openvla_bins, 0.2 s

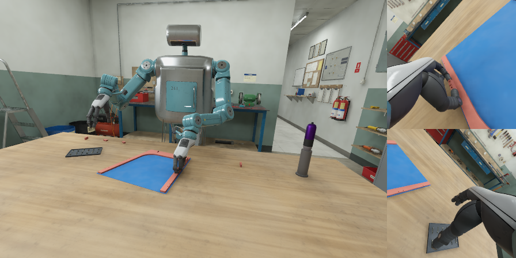R -450 -32 859, -4 97 24, -18 23 -96, 96, tips 15 -12 123, 21 106 124, 4 106 125. L -57 176 726, -6 97 23, 25 -21 95, 13, tips 18 -27 107, 18 -66 108, 6 -45 63. Base. Camera 353, 4 -97 -24

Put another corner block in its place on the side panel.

128 128 128 128 128 128 255 128 128 128 128 128 128 128 128 128 128 128 128 128 128 128 31 128 132 129 127 124 130 128 128 128 128 128 128
